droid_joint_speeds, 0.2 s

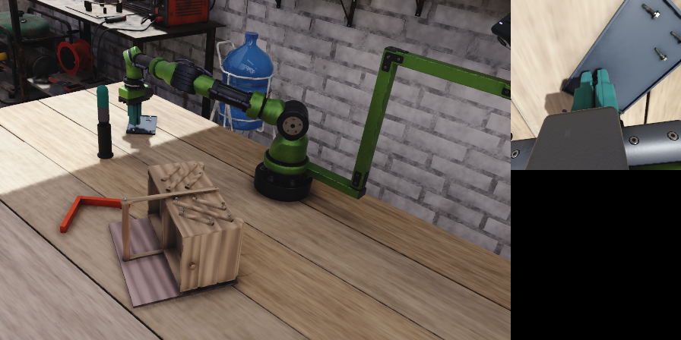R joints 55 76 -70 55 37 98 -49, 94 -568 30, 1 0 -100, -100 -6 -1, 6. Camera 1016 626 708, -71 -51 -49, -63 77 12

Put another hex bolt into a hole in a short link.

[0.00, 0.02, -0.01, -0.03, -0.02, 0.05, 0.13, 1.00]
